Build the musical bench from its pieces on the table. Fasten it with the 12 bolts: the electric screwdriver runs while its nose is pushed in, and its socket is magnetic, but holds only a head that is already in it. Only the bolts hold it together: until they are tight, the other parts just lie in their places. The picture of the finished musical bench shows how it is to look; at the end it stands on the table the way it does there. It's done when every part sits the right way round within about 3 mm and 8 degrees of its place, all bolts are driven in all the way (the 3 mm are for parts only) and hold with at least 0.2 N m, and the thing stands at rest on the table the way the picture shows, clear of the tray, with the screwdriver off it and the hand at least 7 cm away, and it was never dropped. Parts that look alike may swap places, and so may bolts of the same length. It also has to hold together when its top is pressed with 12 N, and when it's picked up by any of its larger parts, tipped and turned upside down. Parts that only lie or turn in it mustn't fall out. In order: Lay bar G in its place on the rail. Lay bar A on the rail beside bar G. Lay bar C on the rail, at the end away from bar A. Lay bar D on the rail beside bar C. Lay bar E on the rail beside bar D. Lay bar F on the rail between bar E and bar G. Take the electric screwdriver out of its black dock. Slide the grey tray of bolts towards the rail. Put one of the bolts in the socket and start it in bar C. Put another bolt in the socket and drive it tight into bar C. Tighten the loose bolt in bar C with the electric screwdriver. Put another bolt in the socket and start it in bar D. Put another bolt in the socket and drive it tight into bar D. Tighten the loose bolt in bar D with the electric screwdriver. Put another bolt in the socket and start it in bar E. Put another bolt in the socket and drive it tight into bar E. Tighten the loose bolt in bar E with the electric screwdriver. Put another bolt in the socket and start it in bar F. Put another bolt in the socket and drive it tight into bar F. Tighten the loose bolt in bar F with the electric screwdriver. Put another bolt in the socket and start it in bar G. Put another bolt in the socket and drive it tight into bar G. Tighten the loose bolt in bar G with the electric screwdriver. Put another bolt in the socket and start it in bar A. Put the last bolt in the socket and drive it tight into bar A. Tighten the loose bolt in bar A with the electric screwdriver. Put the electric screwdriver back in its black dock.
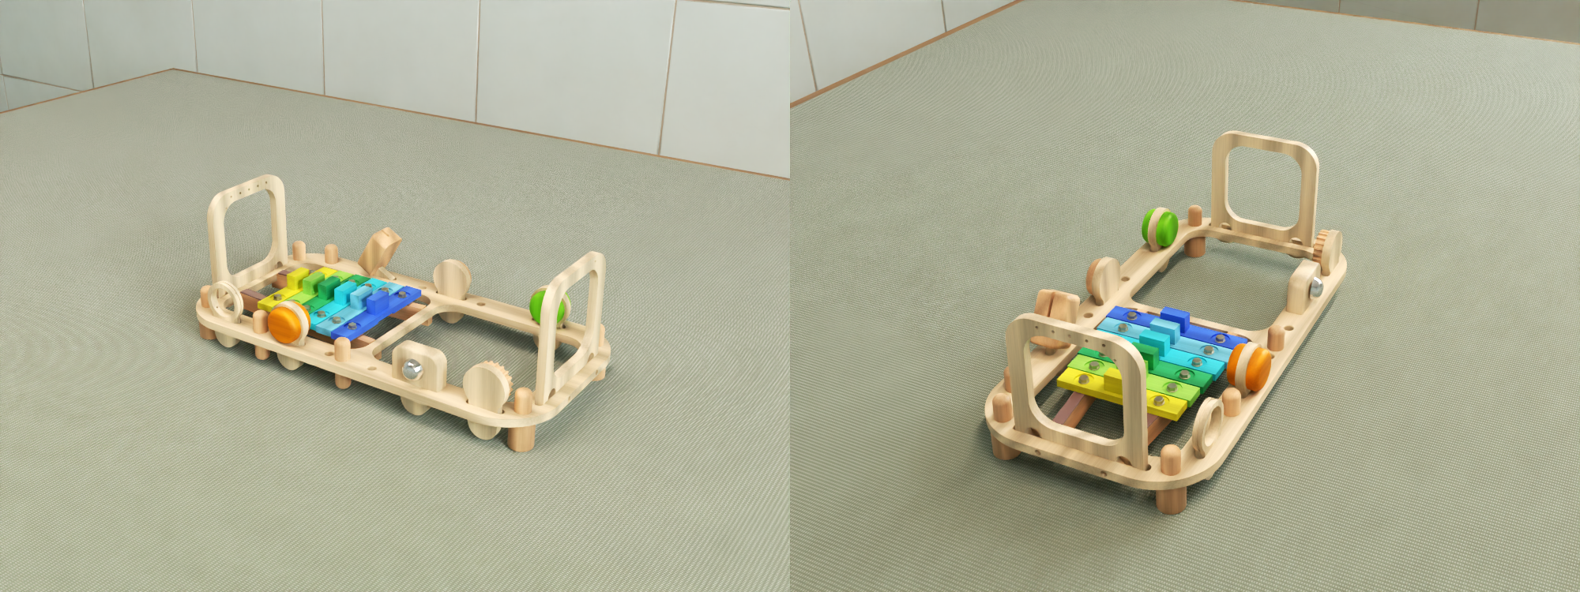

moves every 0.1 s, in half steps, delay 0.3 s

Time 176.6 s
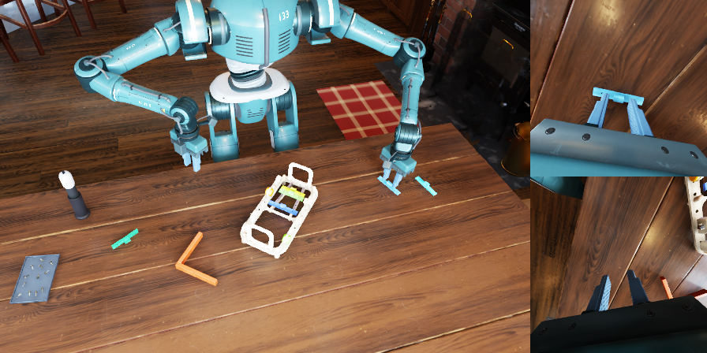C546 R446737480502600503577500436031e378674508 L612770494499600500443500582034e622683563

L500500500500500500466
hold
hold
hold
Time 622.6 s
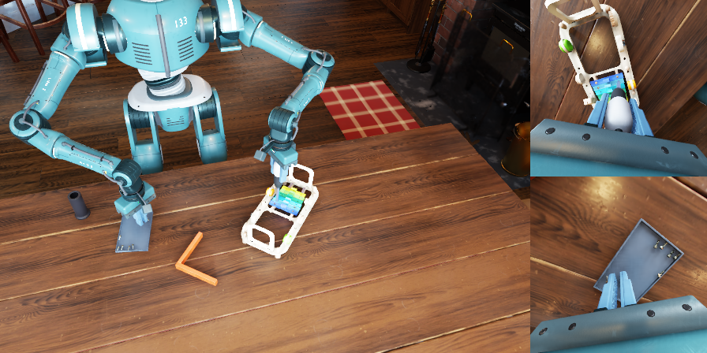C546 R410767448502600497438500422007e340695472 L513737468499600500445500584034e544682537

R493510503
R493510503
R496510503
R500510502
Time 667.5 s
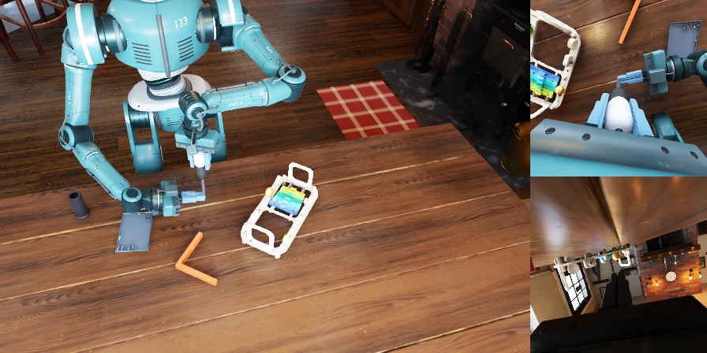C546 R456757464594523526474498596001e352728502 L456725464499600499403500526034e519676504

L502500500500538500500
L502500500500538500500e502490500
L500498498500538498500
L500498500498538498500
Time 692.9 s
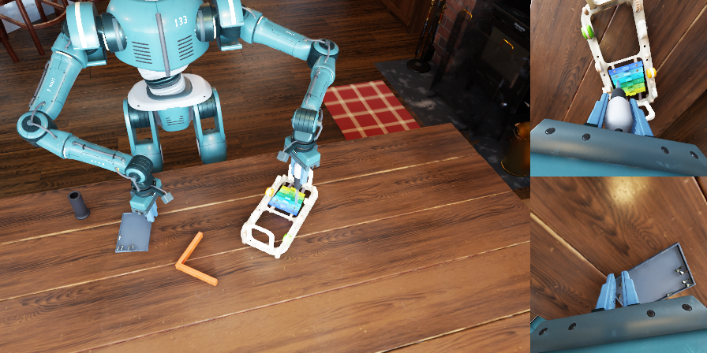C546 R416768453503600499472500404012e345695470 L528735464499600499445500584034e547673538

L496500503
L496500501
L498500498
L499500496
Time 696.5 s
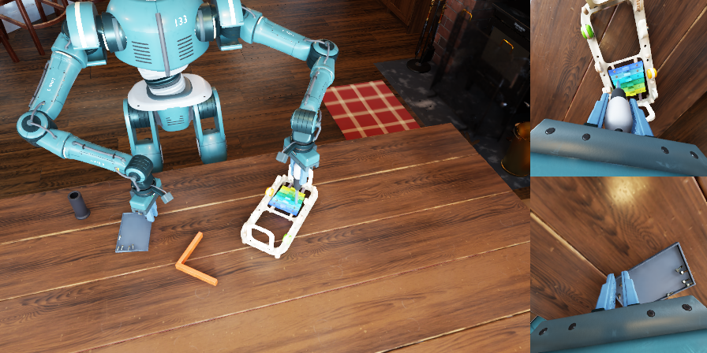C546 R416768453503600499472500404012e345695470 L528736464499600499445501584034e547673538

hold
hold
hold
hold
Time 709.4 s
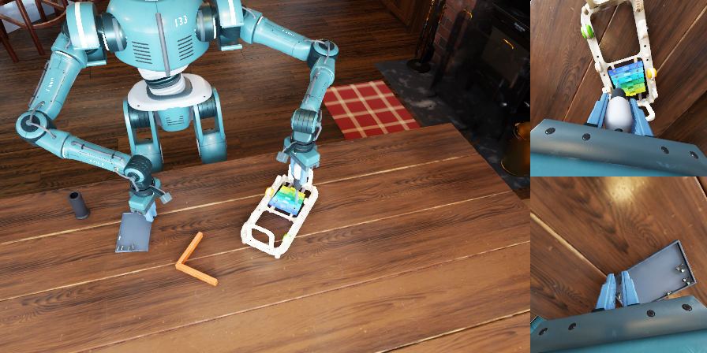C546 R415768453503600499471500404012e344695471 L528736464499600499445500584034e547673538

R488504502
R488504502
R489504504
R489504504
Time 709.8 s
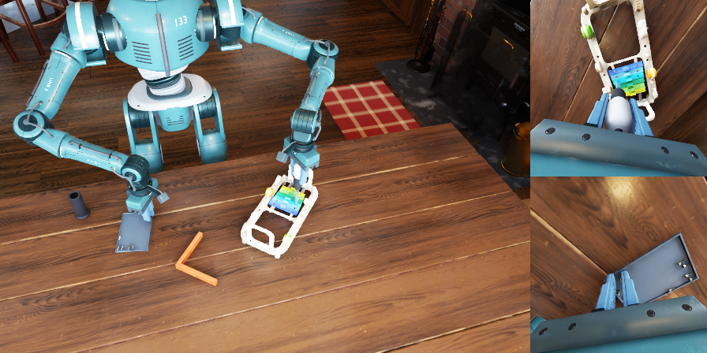C546 R413769454503600499470500405012e342695471 L528736464500600499445501584034e547673538

R488504502
R492506502
R496508501
R498510500
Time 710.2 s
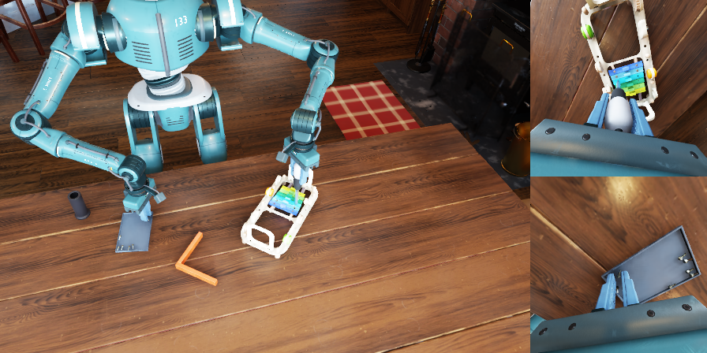C546 R411770455503600499470500405012e340695472 L528736464500600499445501584034e547673538

R500510500
R500510500
R500510500
R500500500 L500498500
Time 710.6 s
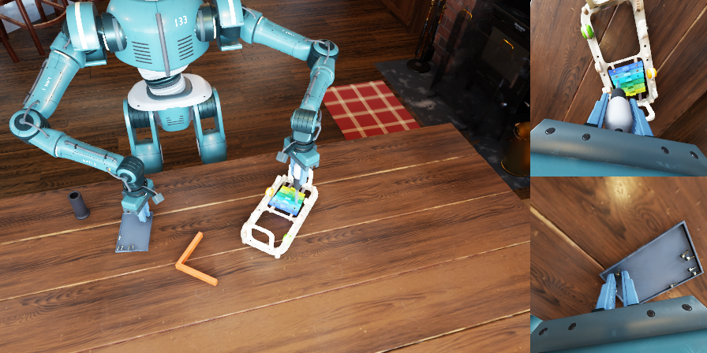C546 R409771455503600499470500405012e339695473 L528736464500600499445501584034e547673538

hold
hold
hold
hold
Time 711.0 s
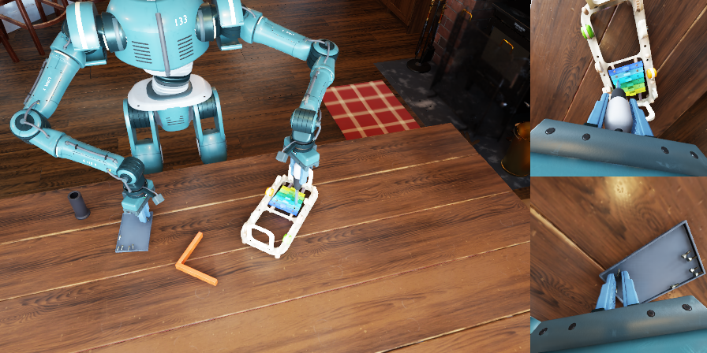C546 R409772455503600499470500405012e339696473 L528736465500600499445501584034e547673538

hold
R500500500500500500488
hold
hold
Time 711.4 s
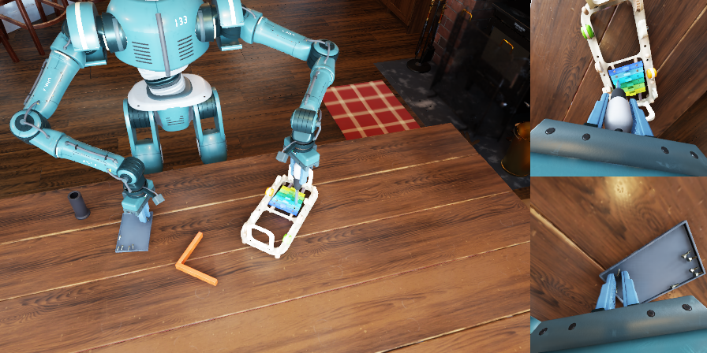C546 R409772455503600499470500405012e339696473 L528736465500600499445501584034e547673538

hold
hold
R500496500
R502492500
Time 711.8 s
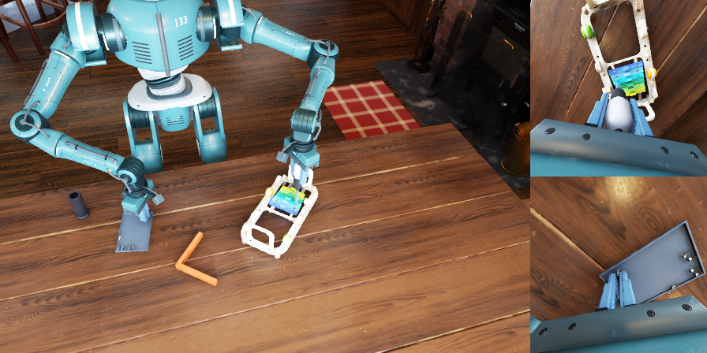C546 R409772455503600499470500405006e339696473 L528736465500600499445501584034e547673538

R502488500
R500490500
hold
hold
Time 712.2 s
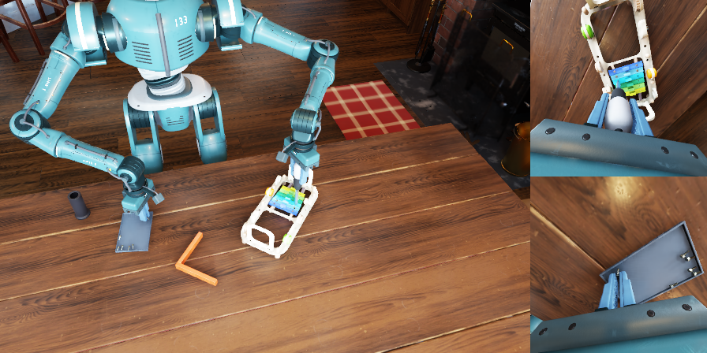C546 R410771455503600499470500405006e339695473 L528736464500600499445501584034e547673538

R500500500
hold
hold
hold
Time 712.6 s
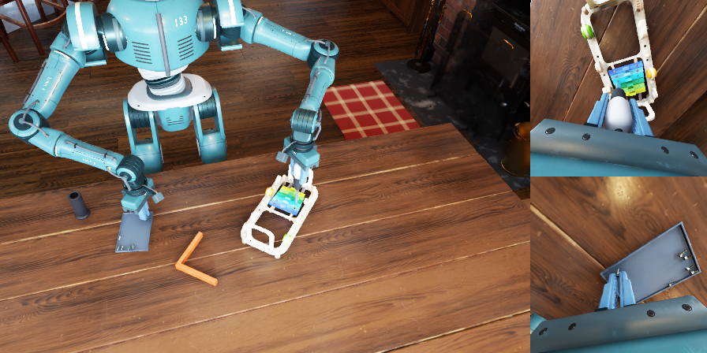C546 R410770455503600499470500405006e339695473 L528736464500600499445501584034e547673538

hold
hold
hold
hold
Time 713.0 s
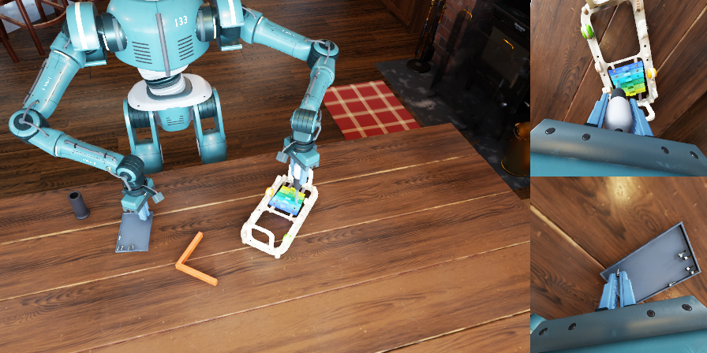C546 R410770455503600499470500405006e339695473 L528736464500600499445501584034e547673538

hold
hold
hold
hold
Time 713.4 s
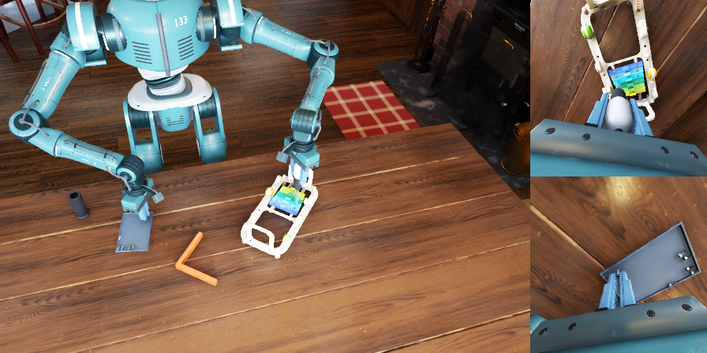C546 R410770455503600499470500405006e339695473 L528736464500600499445501584034e547673538

hold
hold
hold
hold
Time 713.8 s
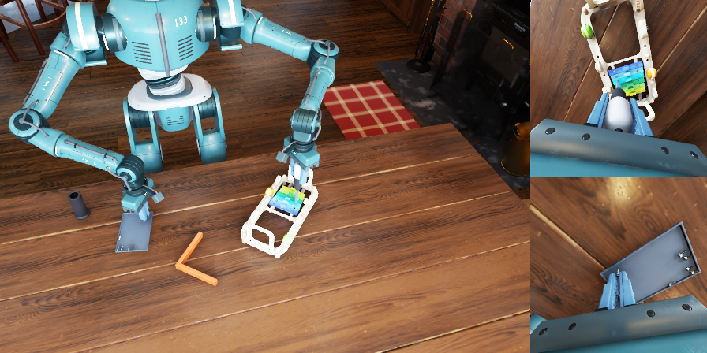C546 R410770455503600499470500405006e339695473 L528736464500600499445501584034e547673538

hold
hold
hold
hold
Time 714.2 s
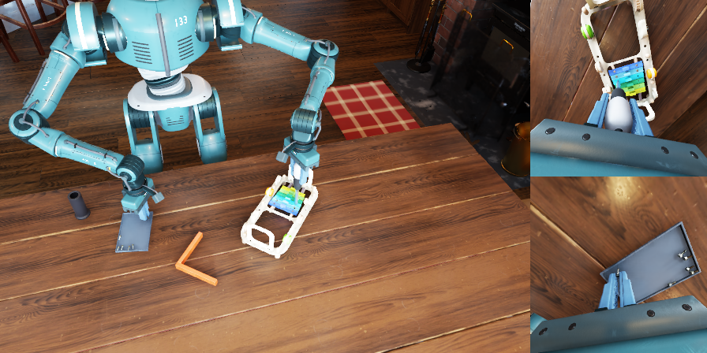C546 R410770455503600499470500405006e339695473 L528736464500600499445501584034e547673538

hold
hold
hold
hold
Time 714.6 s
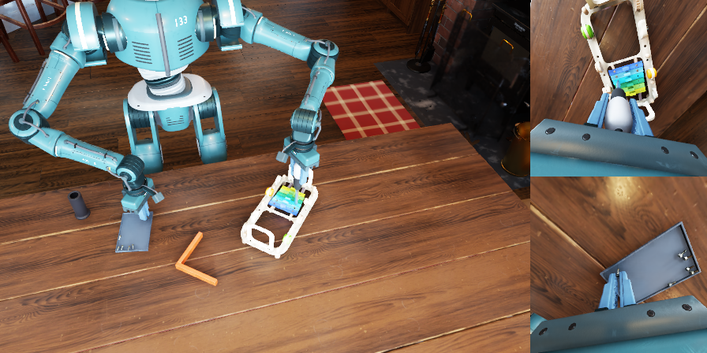C546 R410770455503600499470500405006e339695473 L528736464500600499445501584034e547673538

hold
hold
R498500498
R495500497
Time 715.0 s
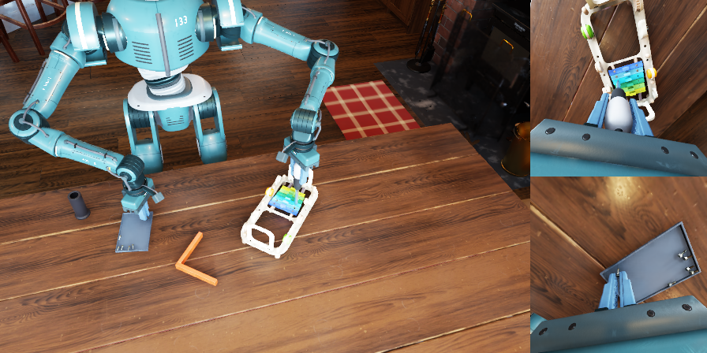C546 R410770455503600499470500405006e339695473 L528736464500600499445501584034e547673538

R489500494
R484500491
R484502491
R486506490
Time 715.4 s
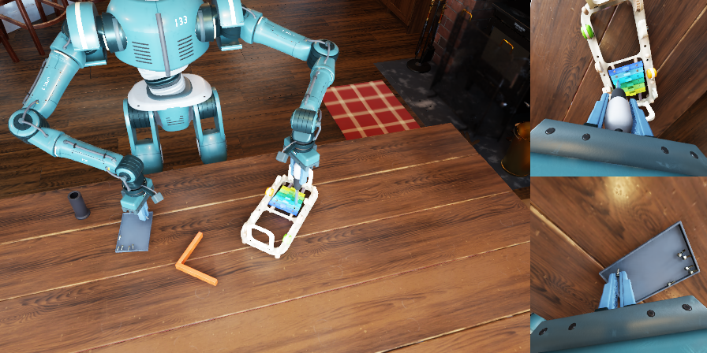C546 R409770454503600499470500405006e338695473 L528736464500600499445501584034e547673538

R488508492
R493508495
R498506498500498500514
R500504500500498500504
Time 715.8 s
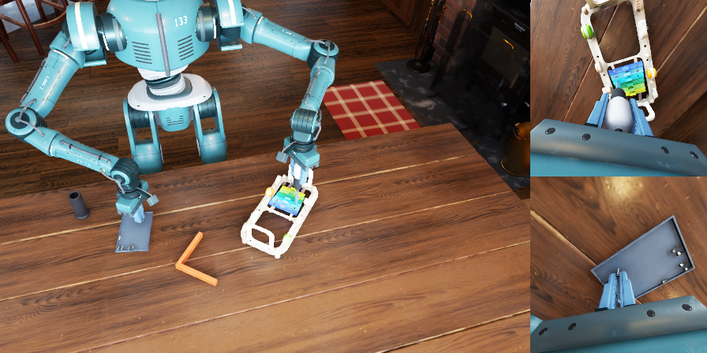C546 R406770452503600499470500405006e336694473 L528736464500600499445501584034e547673538

R500502500500500500500
hold
hold
hold
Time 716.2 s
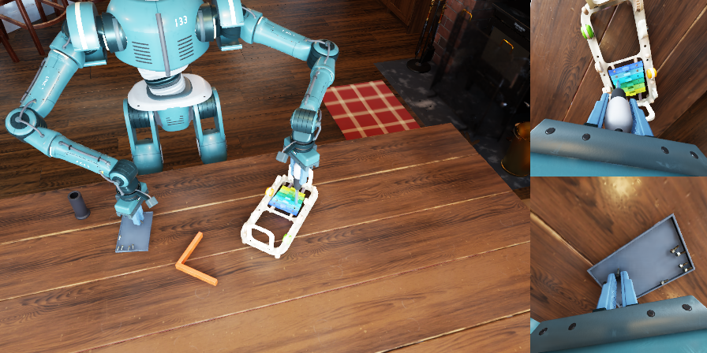C546 R405771452503600499471500404010e336694474 L528736464500600499445501584034e547673538

hold
R500496500
R500488500
R502478500500502500500
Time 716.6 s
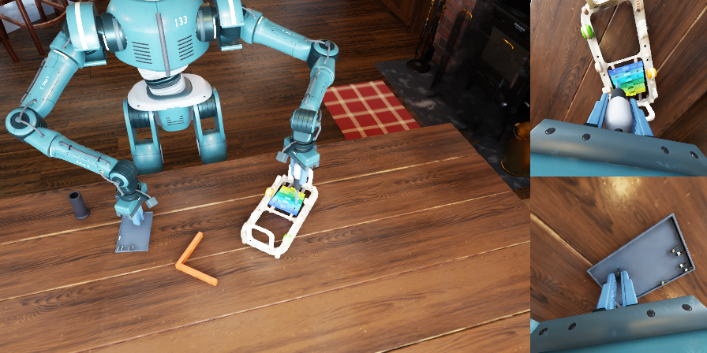C546 R405772452503600499471500404010e336695474 L528736464500600499445501584034e547673538

R507474497500510500503
R517474491500522500503
R524480485500532500500
R525492483500536500496
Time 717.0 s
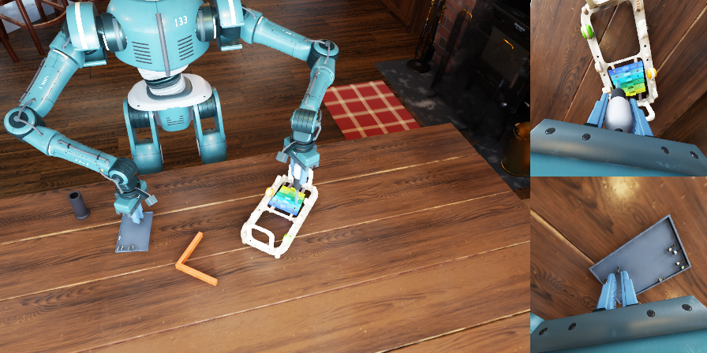C546 R405768452503600499469500405010e336694473 L528736464500600499445501584034e547673538

R520504486500530500500
R513512491500518500500
R507512497500508500500
hold
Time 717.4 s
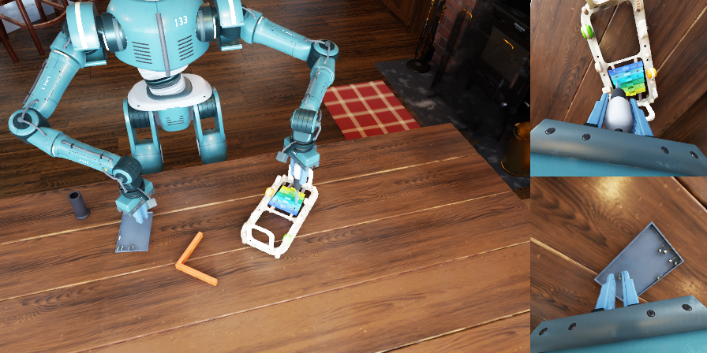C546 R410765449503600498449500414008e339694472 L528736464500600499445501584034e547673538

hold
hold
hold
hold
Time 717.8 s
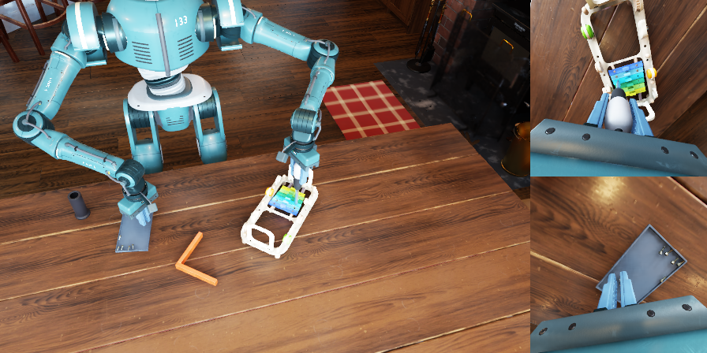C546 R412767448502600498444500417008e342695472 L528736464500600499445501584034e547673538

hold
hold
hold
hold
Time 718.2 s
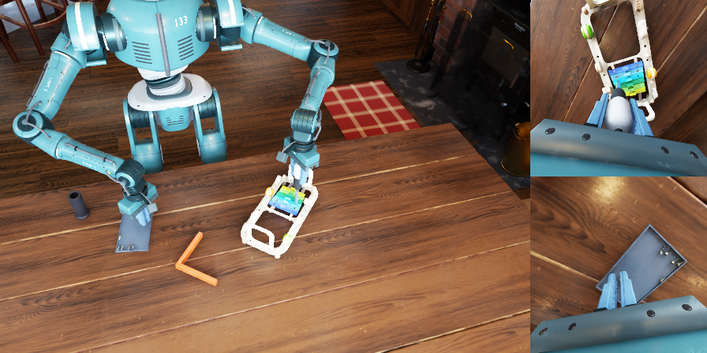C546 R412767448502600498444500417008e342695472 L528736464500600499445501584034e547673538

hold
hold
hold
hold
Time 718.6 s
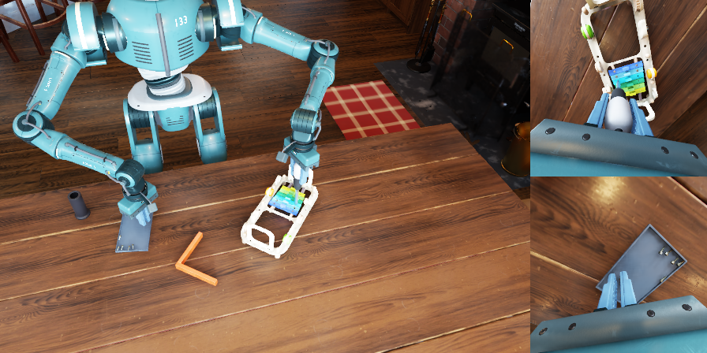C546 R412767448502600498444500417008e342695472 L528736464500600499445501584034e547673538

hold
hold
hold
hold
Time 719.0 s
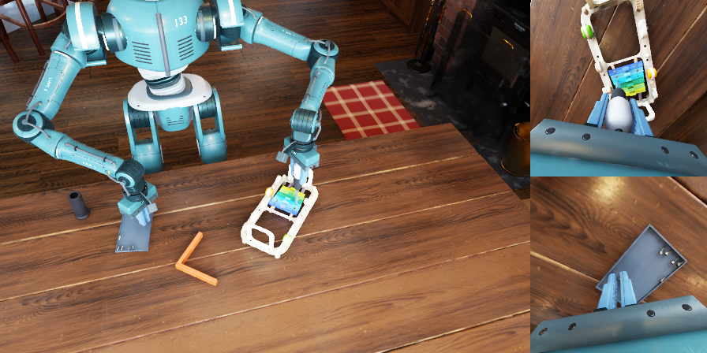C546 R412767448502600498444500417008e342695472 L528736464500600499445501584034e547673538

hold
hold
hold
hold
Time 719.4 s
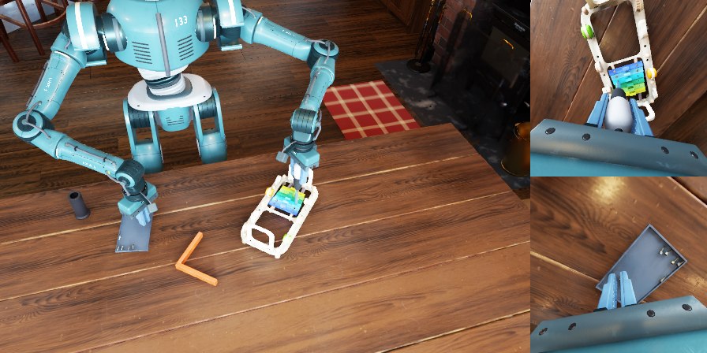C546 R412767448502600498444500417008e342695472 L528736464500600499445501584034e547673538

hold
hold
hold
hold
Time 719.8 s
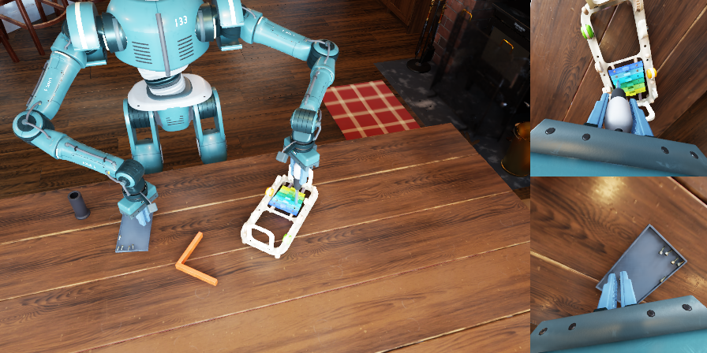C546 R412767448502600498444500417008e342695472 L528736464500600499445501584034e547673538

hold
hold
hold
hold
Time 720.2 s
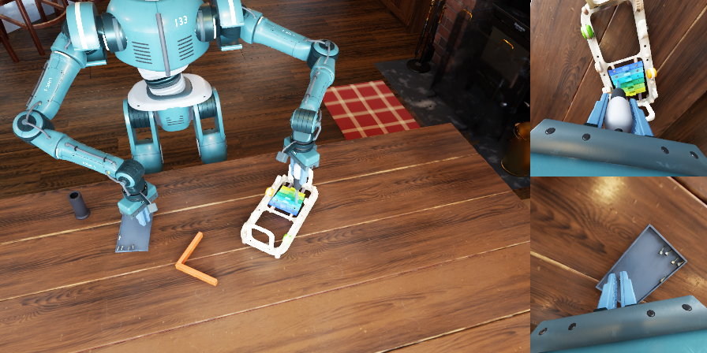C546 R412767448502600498444500417008e342695472 L528736464500600499445501584034e547673538

hold
hold
hold
hold
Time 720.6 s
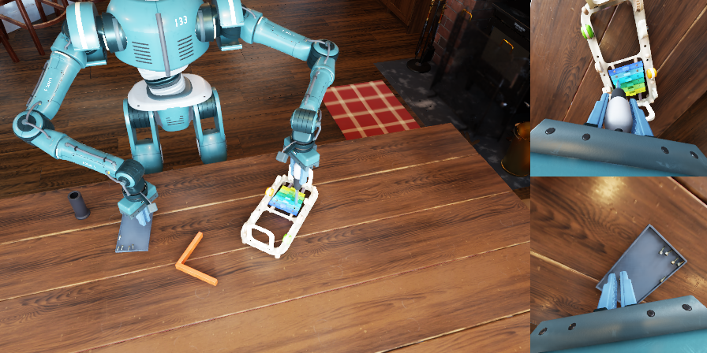C546 R412767448502600498444500417008e342695472 L528736464500600499445501584034e547673538

hold
hold
hold
hold
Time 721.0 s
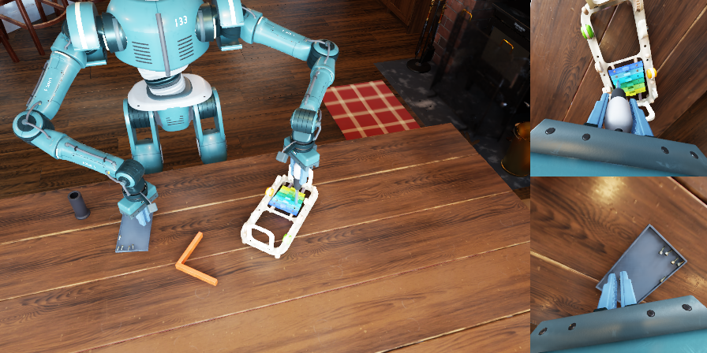C546 R412767448502600498444500417008e342695472 L528736464500600499445501584034e547673538

hold
hold
hold
hold
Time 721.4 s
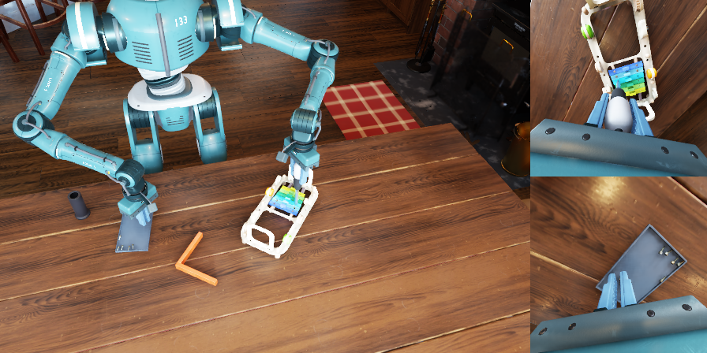C546 R412767448502600498444500417008e342695472 L528736464500600499445501584034e547673538

hold
R500500500500502500500
R498504502500504500500
R494508503500506500500
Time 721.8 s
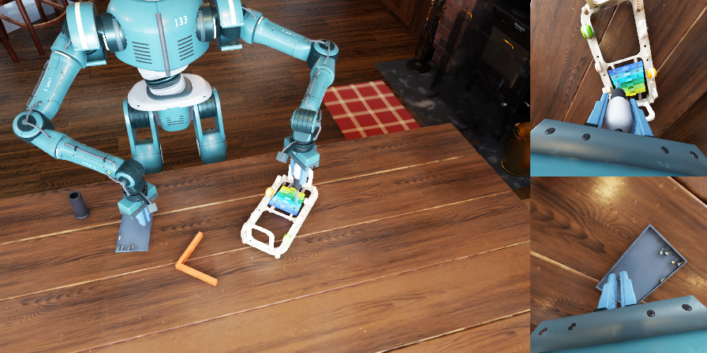C546 R412767448502600498444500417008e342695472 L528736464500600499445501584034e547673538

R493510503
R494508503
R495506505
R495506505
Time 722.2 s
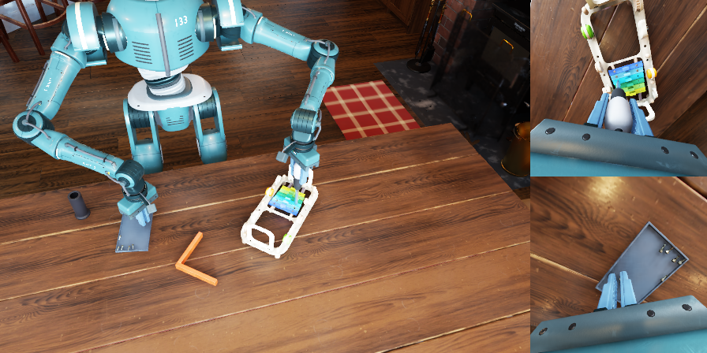C546 R411768448502600498442500419008e341696472 L528736464500600499445501584034e547673538

R496508503
R500510500
R502510500
R500510500
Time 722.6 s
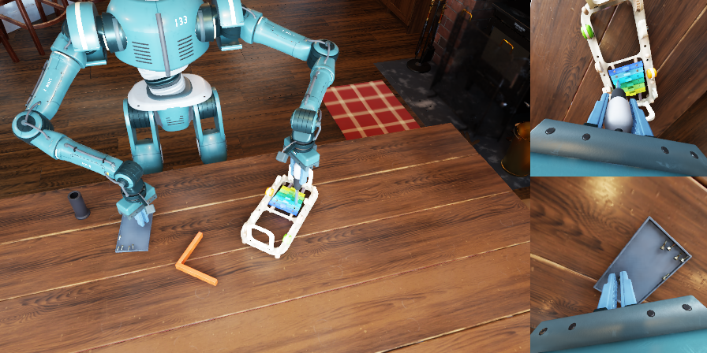C546 R410770449502600498441500419008e340696473 L528736464500600499445501584034e547673538

R498510500
R500508500498500500492
R500500500500500500500
hold
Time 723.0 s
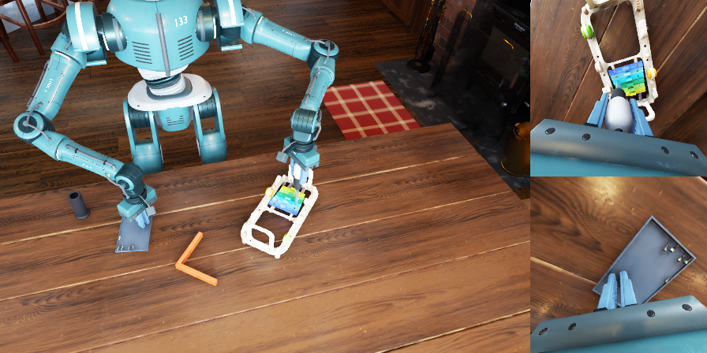C546 R410772449502600498442500419008e341697473 L528736465500600499445501584034e547673538

hold
hold
hold
hold
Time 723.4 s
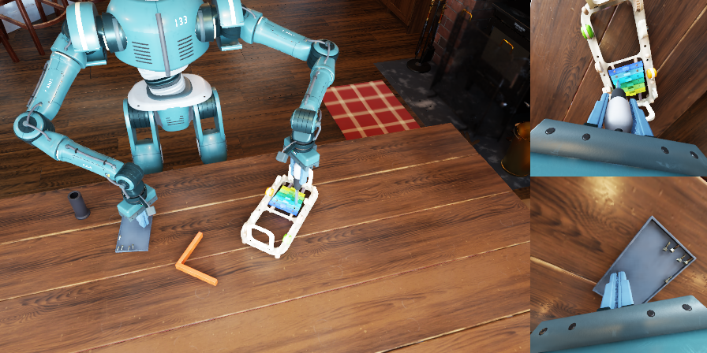C546 R410772449503600498442500419002e341697473 L528736464500600499445501584034e547673538

R500498500
R500494500
R500488500
R500484500
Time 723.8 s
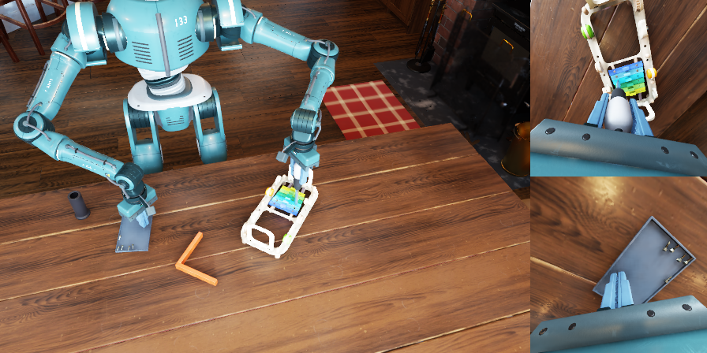C546 R410772449503600498442500419002e341697473 L528736464500600499445501584034e547673538

R500486500
R500492500
hold
hold
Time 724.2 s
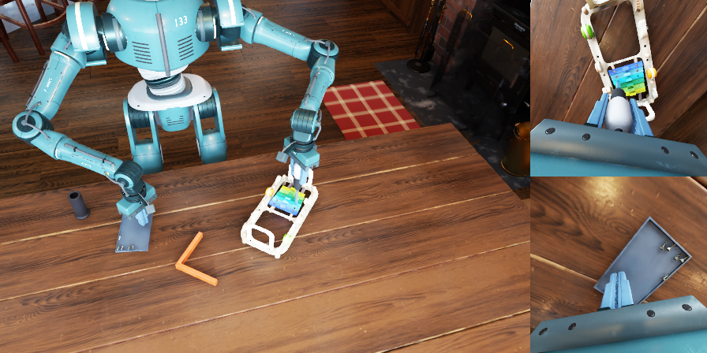C546 R410769449503600498442500419002e340697473 L528736464500600499445501584034e547673538

hold
hold
hold
hold
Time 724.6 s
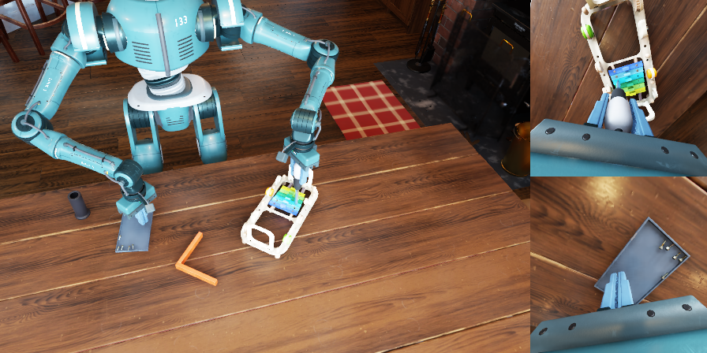C546 R410769449503600498442500419002e340696473 L528736464500600499445501584034e547673538

hold
hold
hold
hold
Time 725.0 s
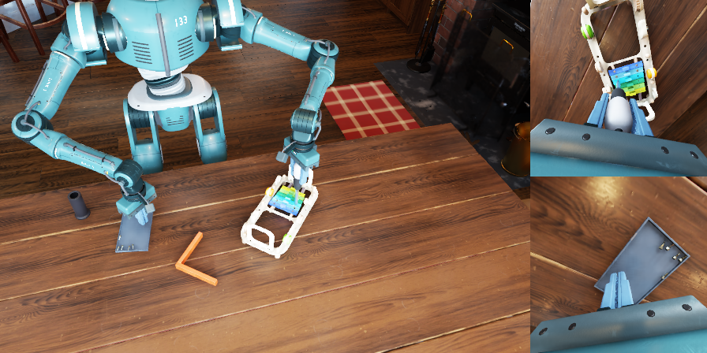C546 R410769449503600498442500419002e340696473 L528736464500600499445501584034e547673538

hold
hold
hold
hold
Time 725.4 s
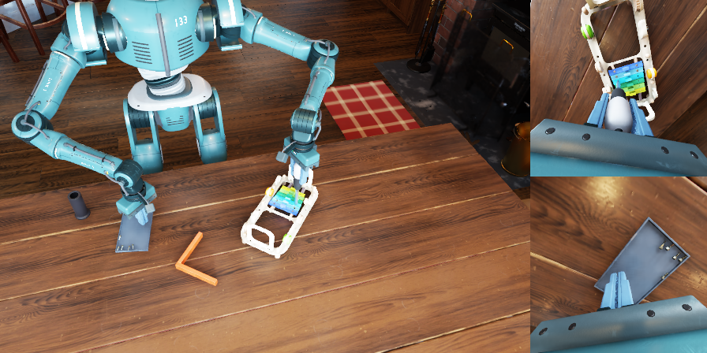C546 R410769449503600498442500419002e340696473 L528736464500600499445501584034e547673538

hold
hold
hold
hold
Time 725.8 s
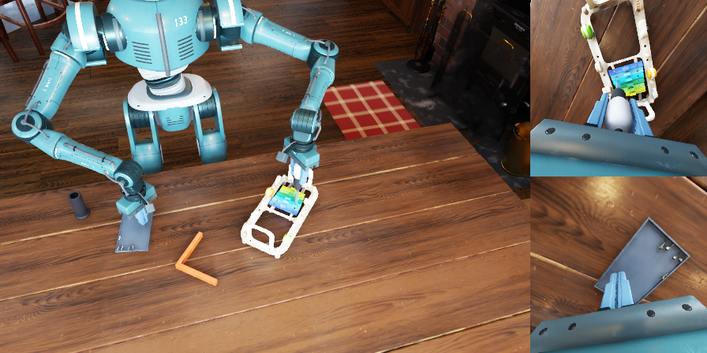C546 R410769449503600498442500419002e340696473 L528736464500600499445501584034e547673538

hold
hold
hold
hold
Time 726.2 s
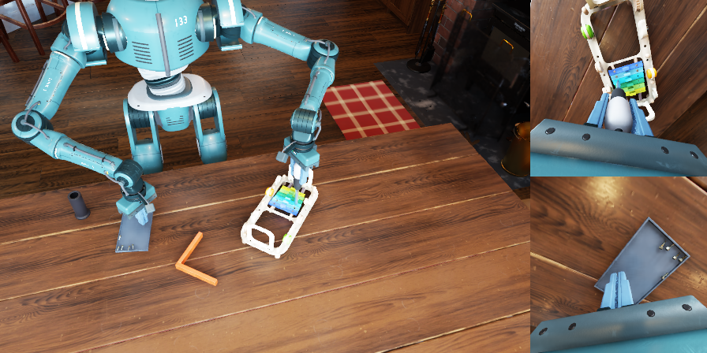C546 R410769449503600498442500419002e340696473 L528736464500600499445501584034e547673538

hold
hold
hold
hold
